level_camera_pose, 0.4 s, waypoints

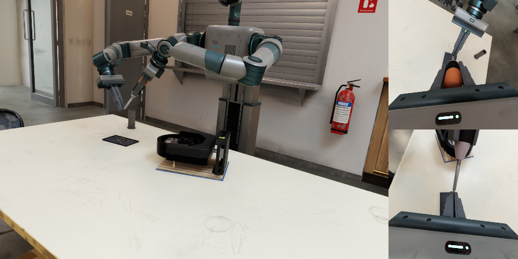R -315 309 1436, 47 80 -36, -61 0 -79, 2. L -234 209 1374, -51 76 40, 18 -36 92, 35. Base. Camera 475, 2 26 97, 100 -8 0
R421577609547580464439500421002 L442552594449576540518464592035 B500500500

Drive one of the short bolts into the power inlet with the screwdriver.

R421577609548580464439500421000 L441553594449577540535476591025
